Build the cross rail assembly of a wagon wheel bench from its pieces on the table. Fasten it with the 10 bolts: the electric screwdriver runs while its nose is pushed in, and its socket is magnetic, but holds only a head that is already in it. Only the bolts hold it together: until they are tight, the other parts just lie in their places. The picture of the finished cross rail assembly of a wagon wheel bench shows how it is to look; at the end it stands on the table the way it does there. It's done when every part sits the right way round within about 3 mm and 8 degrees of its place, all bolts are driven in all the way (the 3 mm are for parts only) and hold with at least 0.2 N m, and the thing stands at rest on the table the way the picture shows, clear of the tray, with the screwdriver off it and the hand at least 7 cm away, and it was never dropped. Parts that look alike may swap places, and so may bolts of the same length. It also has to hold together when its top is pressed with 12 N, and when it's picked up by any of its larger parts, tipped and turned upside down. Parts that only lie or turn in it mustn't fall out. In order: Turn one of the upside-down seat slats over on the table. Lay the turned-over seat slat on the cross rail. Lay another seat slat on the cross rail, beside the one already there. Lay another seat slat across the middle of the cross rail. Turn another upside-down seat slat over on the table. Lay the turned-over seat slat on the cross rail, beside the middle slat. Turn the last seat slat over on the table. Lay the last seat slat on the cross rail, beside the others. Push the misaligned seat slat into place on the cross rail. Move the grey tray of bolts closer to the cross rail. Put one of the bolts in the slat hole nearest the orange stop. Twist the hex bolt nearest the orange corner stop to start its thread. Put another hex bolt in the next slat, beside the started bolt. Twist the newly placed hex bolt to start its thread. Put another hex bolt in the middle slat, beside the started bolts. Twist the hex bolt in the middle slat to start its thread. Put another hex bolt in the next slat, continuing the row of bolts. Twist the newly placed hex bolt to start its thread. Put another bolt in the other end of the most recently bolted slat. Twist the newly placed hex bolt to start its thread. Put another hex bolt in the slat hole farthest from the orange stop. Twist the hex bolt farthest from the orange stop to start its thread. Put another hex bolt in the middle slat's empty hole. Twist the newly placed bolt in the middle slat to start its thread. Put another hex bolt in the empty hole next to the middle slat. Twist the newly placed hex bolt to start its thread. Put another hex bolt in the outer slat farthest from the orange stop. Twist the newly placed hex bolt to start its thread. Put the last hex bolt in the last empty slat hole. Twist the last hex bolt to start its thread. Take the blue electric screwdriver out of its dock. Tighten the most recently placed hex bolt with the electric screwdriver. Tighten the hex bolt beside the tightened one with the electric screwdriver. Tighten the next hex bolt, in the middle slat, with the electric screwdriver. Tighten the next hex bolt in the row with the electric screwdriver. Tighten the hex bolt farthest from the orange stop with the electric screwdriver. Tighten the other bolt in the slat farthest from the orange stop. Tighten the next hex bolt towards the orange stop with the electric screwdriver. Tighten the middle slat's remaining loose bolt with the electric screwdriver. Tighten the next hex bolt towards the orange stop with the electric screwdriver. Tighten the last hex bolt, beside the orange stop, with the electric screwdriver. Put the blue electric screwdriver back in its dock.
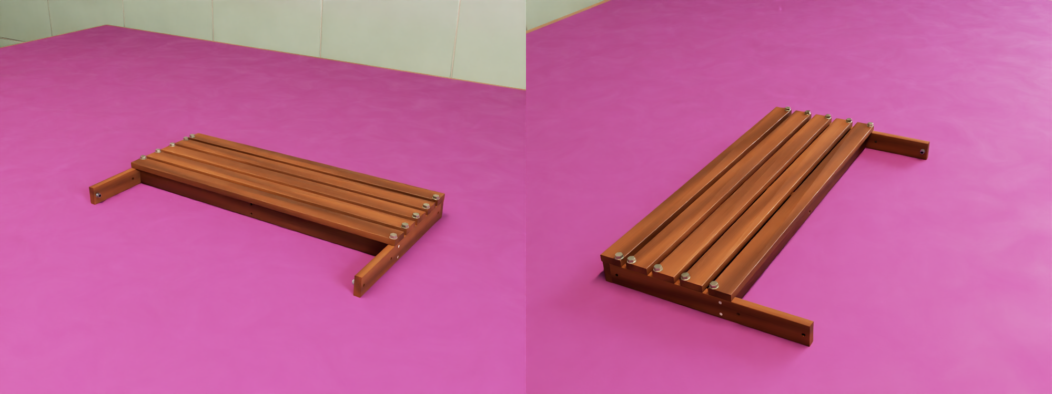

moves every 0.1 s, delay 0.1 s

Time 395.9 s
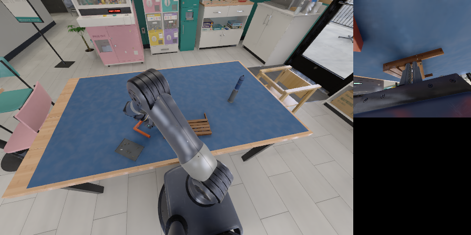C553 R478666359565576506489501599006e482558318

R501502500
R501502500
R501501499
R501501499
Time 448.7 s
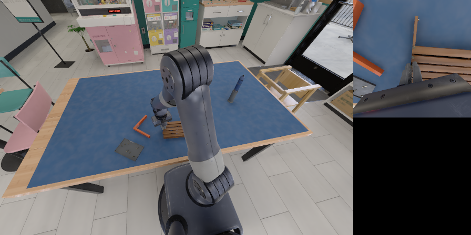C553 R480665351500600500596500528006e507538309

R501501499499555501500
R501501499500554501500
R501501499500555500500
R501501499499554500500
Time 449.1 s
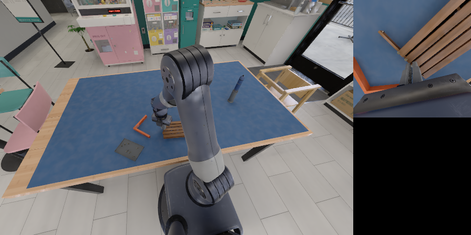C553 R480665351500600500586500448006e507538309

R501501499499556500500
R501501499500554500500
R501501499500554500500
R501501499500554501500
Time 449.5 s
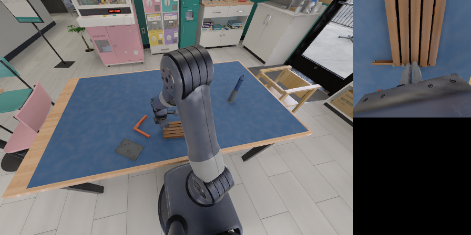C553 R480665351500600500520500402006e507538309

R501501499499554501500
R501501499499550500500
R501501499500541500500
R501501499500528500500
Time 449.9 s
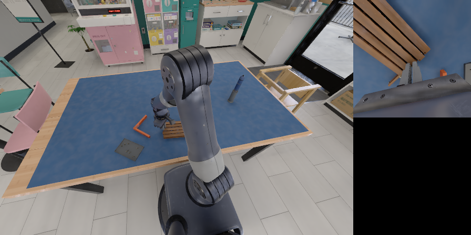C553 R480665351500600500447500415006e507538309

R501500499500514500500
R501500499500504500500
hold
hold
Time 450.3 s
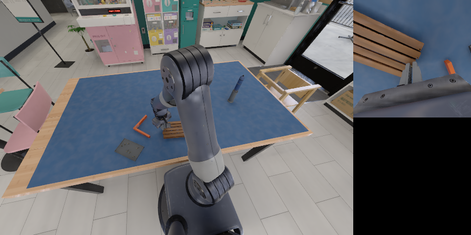C553 R480665351500600500431500427006e507538309

hold
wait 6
R501500499499500500505
hold
R500499500500498500500
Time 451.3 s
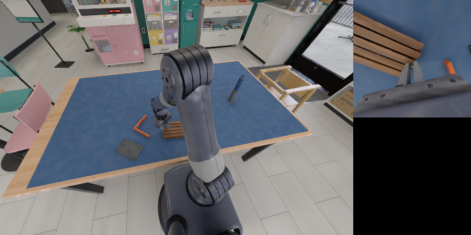C553 R480665351500600499432500427011e507538309

R500499501501488500500
R500499500501475500500
R501499500500461500500
R501499500500451500500
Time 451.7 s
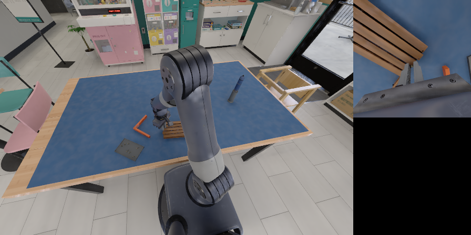C553 R480665351500600500461500408011e507538309

R501500500500446500500
R501500499500446500500
R501499500500446500500
R501499500500446500500
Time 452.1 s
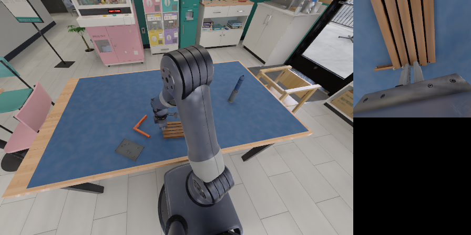C553 R480665351500600500542499409011e507538309

R500499500500447500500
R500500499500446500500
R501500499501445500500
R501499500501445500500
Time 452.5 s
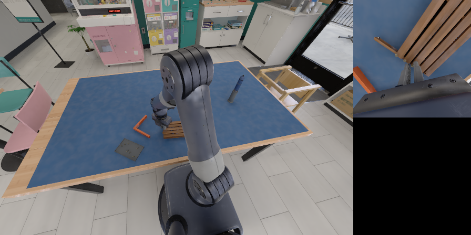C553 R480665351500600500595500469011e507538309

R501499500500446500500
R501500500500446500500
R501500499500446500500
R501500499500446500500
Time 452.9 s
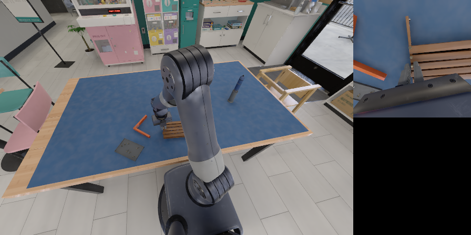C553 R480665351500600500587500549011e507538309

R500499500500446500500
R500499500501446500500
R501499500501446500500
R501499499500447500500
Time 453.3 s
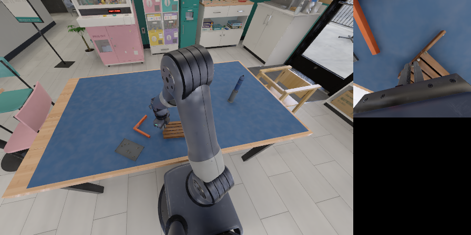C553 R480665351500600500523500597011e507538309

R501500500500455500500
R501500500501467500500
R501500500501481500500
R500499499500494500500
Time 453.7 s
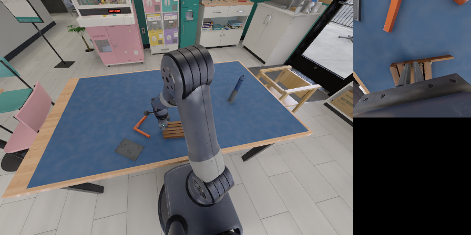C553 R480665351500600500472500596011e507538309

hold
R501499500500500500496
hold
R501500500500500500497
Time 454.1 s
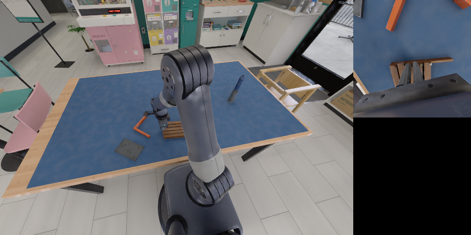C553 R480665351500600500471500596007e507538309

hold
R501500499500500500497
hold
R501501499500502500500
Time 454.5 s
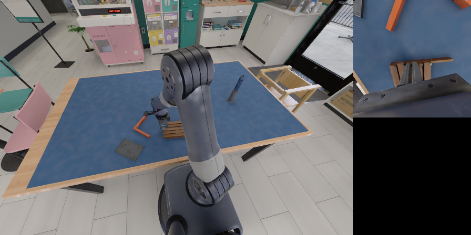C553 R480665351500600500471500596006e507538309

R501501499500513500500
R501502499500525500500
R501502499500538500500
R501502499499549500500
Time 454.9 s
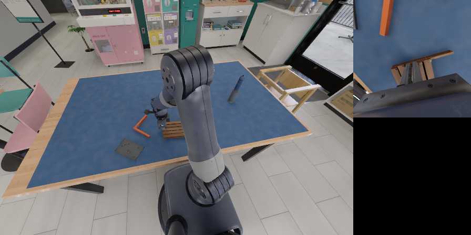C553 R480665351500600500505500600006e507538309

R501502499499554500500
R501502499499554500500
R501502499500554500500
R501502499500555500500
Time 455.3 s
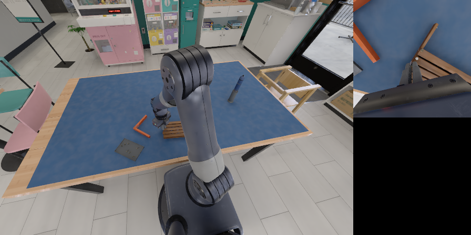C553 R480665351500600500577500564006e507538309

R501501500499553501500
R501501500499554501500
R501501500500555500500
R500501500500555500500
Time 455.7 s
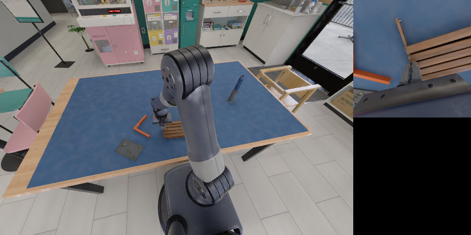C553 R480665351500600500599500489006e507538309

R500501500500554500500
R500501500500554500500
R501501500500555501500
R501501500500553501500
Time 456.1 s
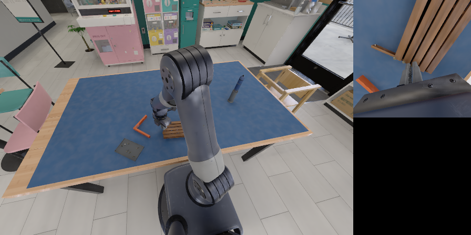C553 R480665351500600500560500420006e507538309

R501501500500546501500
R501501500500535500500
R501501500500519500500
R501501500500507500500
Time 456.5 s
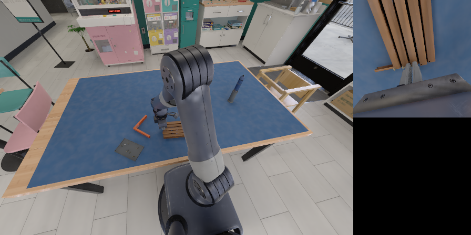C553 R480665351500600500513500401006e507538309

hold
hold
hold
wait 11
R501500500
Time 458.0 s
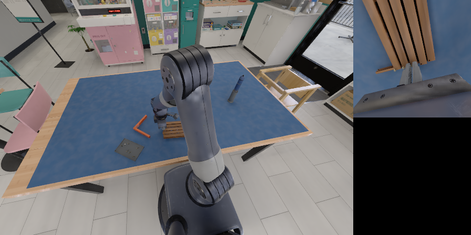C553 R480665351500600500512500401006e507538309

R500498500
R500497500
hold
hold
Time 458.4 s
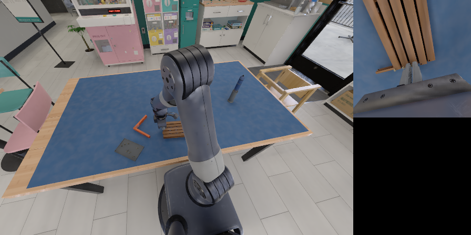C553 R480664351500600500512500401006e507538309

hold
hold
hold
hold
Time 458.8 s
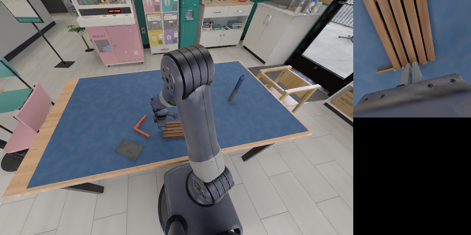C553 R480664351500600500512500401006e507538309

hold
hold
hold
hold
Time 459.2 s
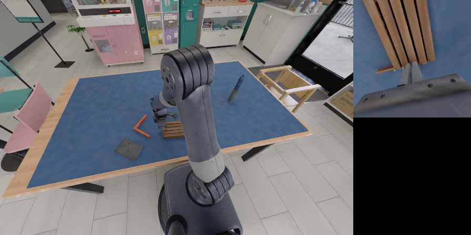C553 R480664351500600500512500401006e507538309

hold
hold
hold
hold
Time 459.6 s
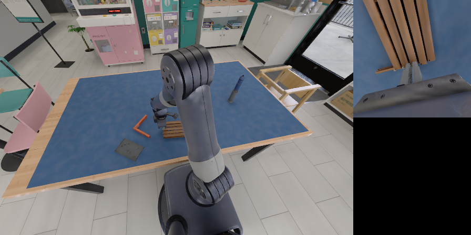C553 R480664351500600500512500401006e507538309

hold
hold
hold
hold
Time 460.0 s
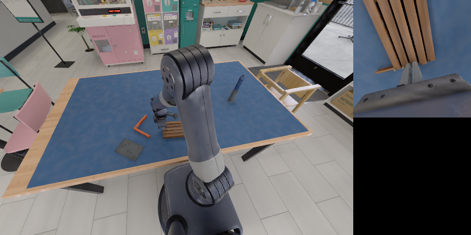C553 R480664351500600500512500401006e507538309

hold
hold
hold
hold
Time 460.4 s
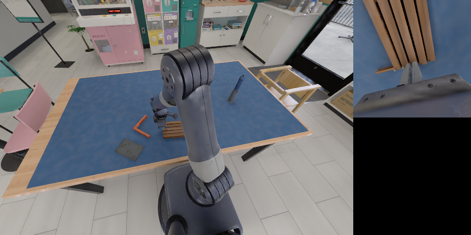C553 R480664351500600500512500401006e507538309

hold
hold
hold
hold
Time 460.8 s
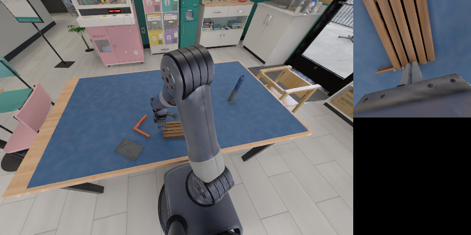C553 R480664351500600500512500401006e507538309

hold
hold
hold
hold
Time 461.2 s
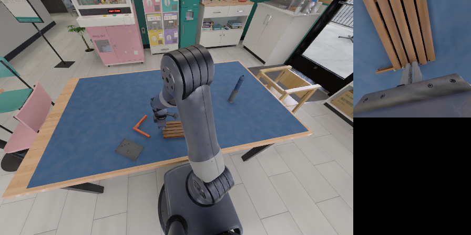C553 R480664351500600500512500401006e507538309

hold
hold
hold
hold
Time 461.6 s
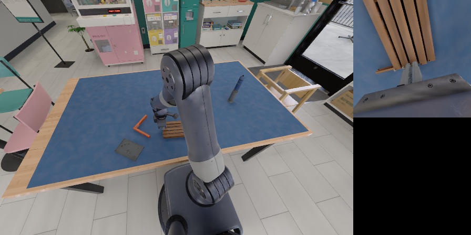C553 R480664351500600500512500401006e507538309

hold
hold
hold
hold
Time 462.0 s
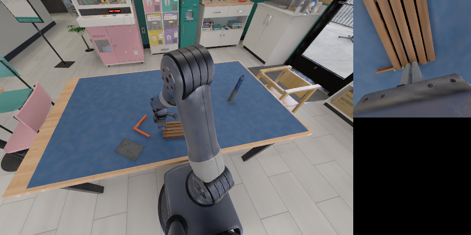C553 R480664351500600500512500401006e507538309

hold
hold
hold
hold
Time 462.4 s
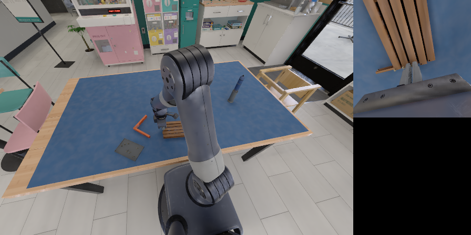C553 R480664351500600500512500401006e507538309

hold
hold
hold
hold
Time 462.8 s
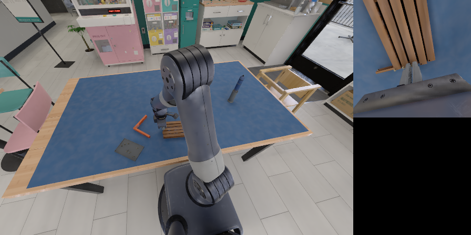C553 R480664351500600500512500401006e507538309

hold
hold
hold
hold
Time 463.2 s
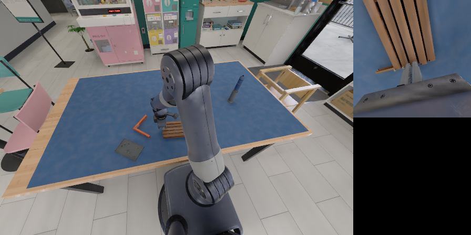C553 R480664351500600500512500401006e507538309

hold
hold
hold
hold
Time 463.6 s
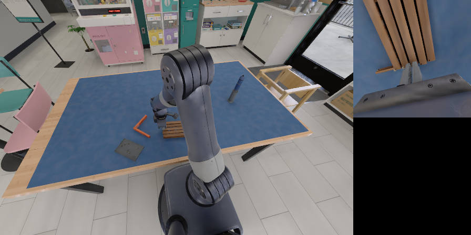C553 R480664351500600500512500401006e507538309

hold
hold
hold
hold
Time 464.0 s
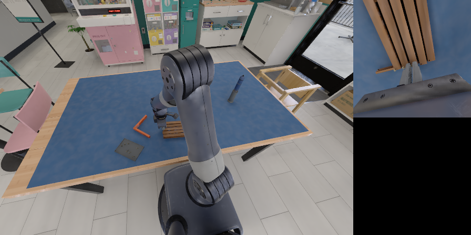C553 R480664351500600500512500401006e507538309

hold
hold
hold
hold
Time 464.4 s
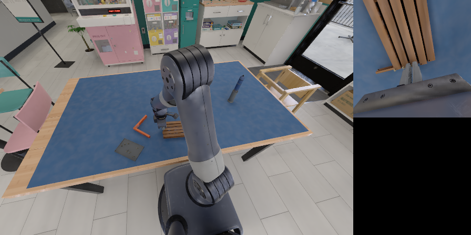C553 R480664351500600500512500401006e507538309

hold
hold
hold
hold
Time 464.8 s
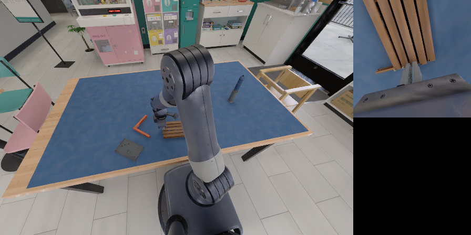C553 R480664351500600500512500401006e507538309

hold
hold
hold
hold
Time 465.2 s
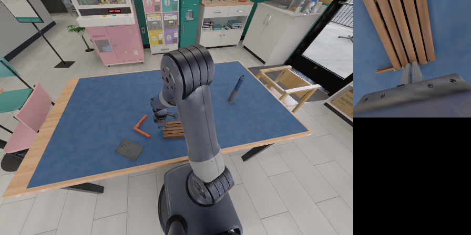C553 R480664351500600500512500401006e507538309

hold
hold
hold
hold
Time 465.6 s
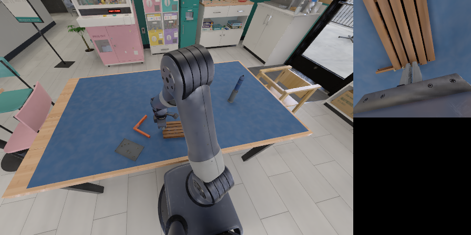C553 R480664351500600500512500401006e507538309

hold
hold
hold
hold
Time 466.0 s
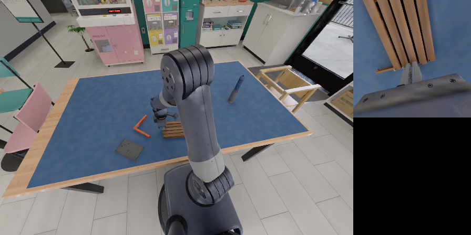C553 R480664351500600500512500401006e507538309

hold
hold
hold
hold
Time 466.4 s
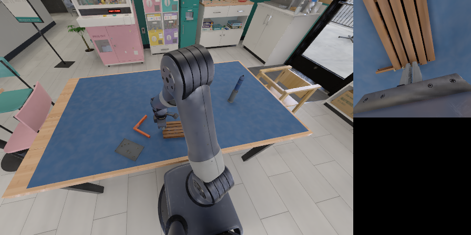C553 R480664351500600500512500401006e507538309

hold
hold
hold
hold
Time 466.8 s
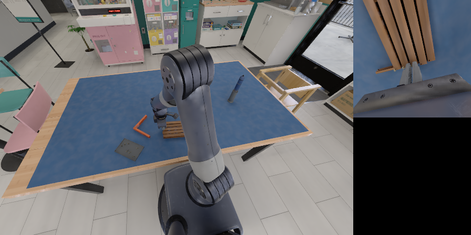C553 R480664351500600500512500401006e507538309

hold
hold
hold
hold
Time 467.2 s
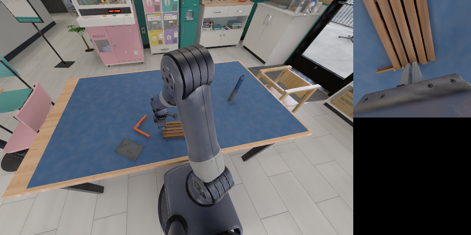C553 R480664351500600500512500401006e507538309

hold
R501500499500508500500
R501501499500519500500
R501501499500533500500
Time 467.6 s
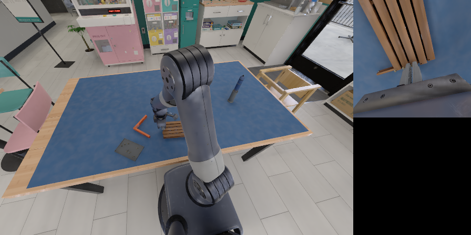C553 R480665351500600500498500400006e507538309

R501500500500546500500
R501500500500547501500
R501500499500538501505
R501500499500524500500
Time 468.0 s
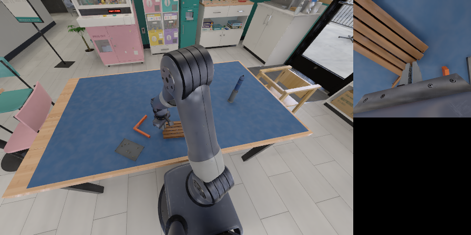C553 R480665351500600500438500421011e507538309

R501500500500510500500
hold
R501499500500500500500
R501496500
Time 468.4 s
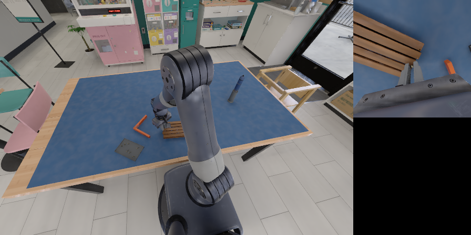C553 R480665351500600500431500427011e507538309

R501493500
R499488498
R495482496500499500504
R488481494503489502500
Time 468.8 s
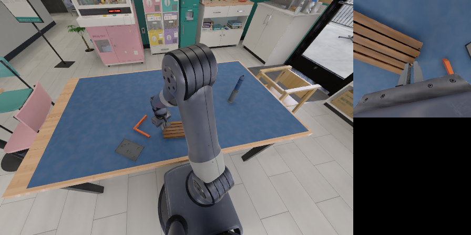C553 R479660351500600500432500427012e509536306

R481485492506475505500
R477491491509465506497
R478495491510461506500
R479497491510459505500
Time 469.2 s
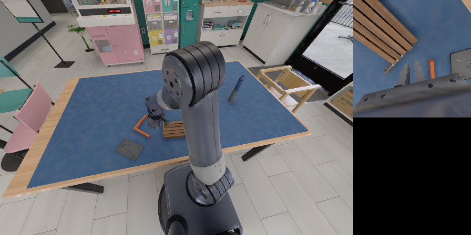C553 R470656347490599509473506404012e510533299

R479499491511459503500
R479500491512460502500
R479501490514459501500
R480501490515460500500
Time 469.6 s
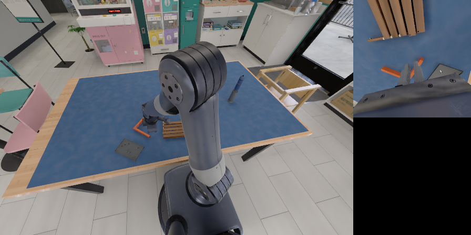C553 R460656343478596517534524409012e508532296

R479501491515460500500
R480500491516461499500
R480500491517461498500
R479500490518461497500
